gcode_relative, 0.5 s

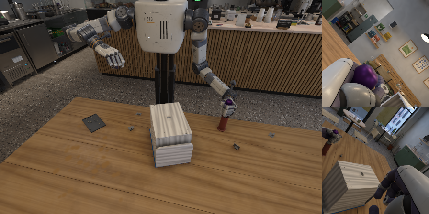R 417 -135 364, 12 32 -94, 33 88 34, 4, tips 18 33 106, 18 61 108, 7 43 74, -10 40 66, -21 40 59. L 391 389 184, 63 -77 9, -76 -64 -11, 0, tips 37 -64 103, 19 -34 73, 5 -34 71, -9 -32 64, -22 -31 61. Base. Camera 1101 232 712, -77 -17 -62, -22 98 0

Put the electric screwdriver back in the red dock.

T1 G91 G1 X0.0 Y0.0 Z0.0 A0.0 B0.0 C0.0 S3.3
T2 G91 G1 X2.7 Y3.7 Z-3.5
